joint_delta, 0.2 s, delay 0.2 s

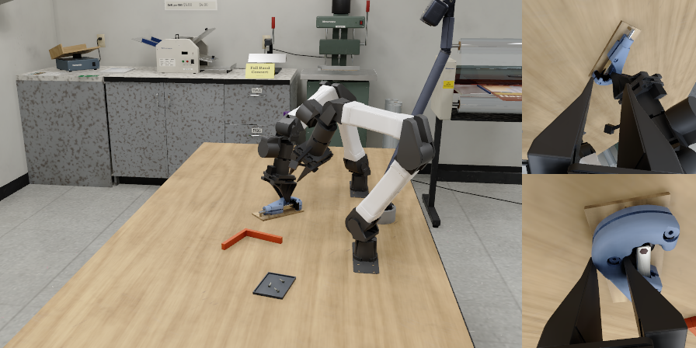R joints 45 21 97 51 93 3, 321 -52 41, 17 9 -98, -66 75 -4, 27. L joints 32 -34 118 64 79 -87, 270 180 197, 34 -44 -83, 75 -40 52, 30. Camera 153 1757 693, 13 -95 -30, -99 -14 0

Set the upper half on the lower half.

R498501506492497500495
